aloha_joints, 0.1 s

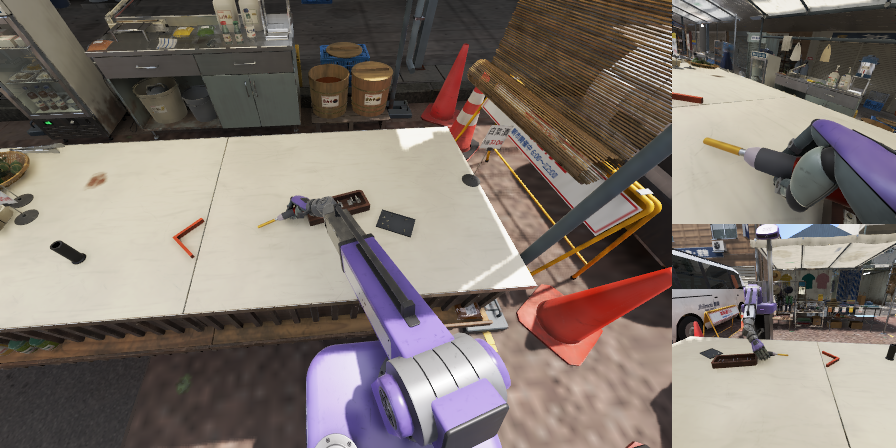R joints -14 67 153 63 -33 -48, 713 296 798, 0 52 -86, 90 38 23, 6, tips 12 37 120, 22 61 122, 4 56 121, -12 54 120, -28 56 107. Torso joints 683. Base. Head -5 54. Camera 30 165 1653, 58 -5 -81, -9 -100 0
[-0.241, 1.173, 0.153, 1.108, -0.574, -0.830, 0.07, 0.012, 0.037, 0.120, 0.022, 0.061, 0.122, 0.004, 0.056, 0.121, -0.012, 0.054, 0.120, -0.028, 0.056, 0.107, 0.683, 0.000, 0.000, 0.000, -0.088, 0.942]

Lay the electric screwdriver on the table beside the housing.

[-0.251, 1.159, 0.152, 1.086, -0.534, -0.788, 0.01, 0.014, 0.048, 0.116, 0.021, 0.052, 0.120, 0.004, 0.056, 0.121, -0.012, 0.054, 0.120, -0.027, 0.056, 0.108, 0.683, 0.000, 0.000, 0.000, -0.088, 0.942]
